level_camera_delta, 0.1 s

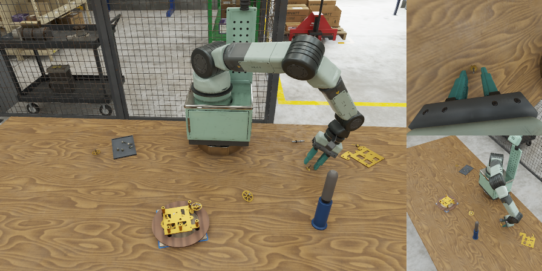R 393 780 921, -44 90 -1, -86 -41 31, 32. Camera 806, -2 57 82, 100 3 0

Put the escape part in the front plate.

R499502500500500500498
